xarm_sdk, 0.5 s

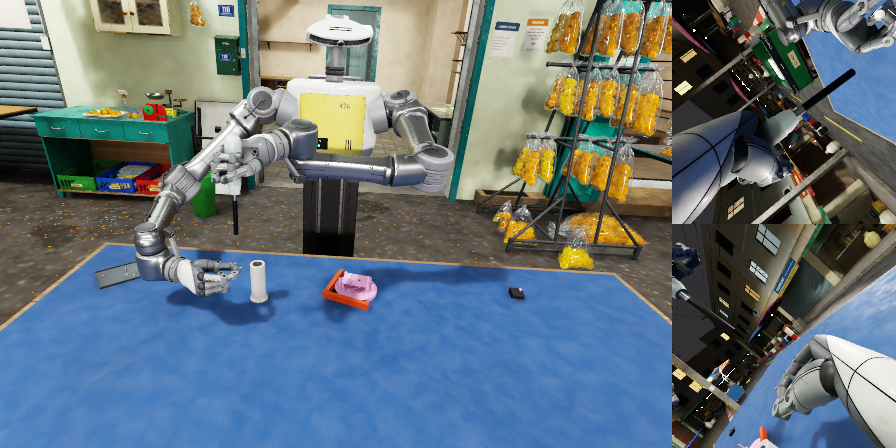R 643 -195 131, -30 95 -3, 95 30 6, 0, tips 19 45 122, 20 56 123, 7 49 68, -11 46 61. L 726 -182 396, 99 -9 -5, 9 99 13, 0, tips 19 -51 133, 17 -64 134, 7 -41 79, -10 -37 73. Base. Camera 1391 39 628, -90 -1 -43, -3 100 5
right.set_servo_cartesian([642.7, -194.9, 131.4, 116.7, -86.0, 170.8])
right.set_gripper_position(0)
right.move_thumb(18.7, 44.7, 122.4)
right.move_index(19.7, 55.9, 123.1)
right.move_middle(7.5, 48.7, 67.6)
right.move_ring(-10.7, 46.3, 60.7)
left.set_servo_cartesian([725.9, -182.0, 396.2, 112.2, 82.1, 107.1])
left.set_gripper_position(0)
left.move_thumb(18.6, -50.7, 133.3)
left.move_index(17.1, -64.1, 134.0)
left.move_middle(7.0, -41.1, 78.7)
left.move_ring(-9.6, -36.7, 73.3)
base.move(0.0, 0.0, 0.0)

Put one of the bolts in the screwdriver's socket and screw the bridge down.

right.set_servo_cartesian([661.4, -185.9, 175.2, -5.4, -76.7, -71.8])
right.move_thumb(18.7, 53.2, 118.4)
right.move_index(21.0, 49.1, 119.3)
right.move_ring(-11.1, 46.0, 61.0)
left.set_servo_cartesian([725.7, -181.9, 396.7, 114.3, 82.0, 109.2])
left.set_gripper_position(1)
left.move_thumb(18.6, -53.4, 132.1)
left.move_index(17.5, -62.3, 133.8)
left.move_middle(6.9, -42.8, 75.2)
left.move_ring(-9.9, -40.7, 66.5)
